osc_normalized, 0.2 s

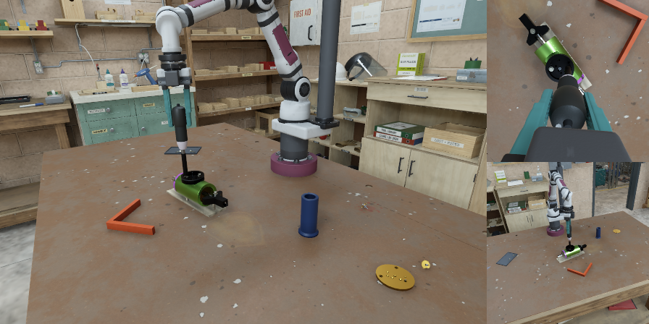R 422 17 241, 0 -1 -100, 87 -50 0, 37. Camera 679 774 408, -48 -80 -35, -85 52 -3

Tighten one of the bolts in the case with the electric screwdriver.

[0.000, -0.002, -0.015, 0.000, 0.000, 0.000, 0.32]
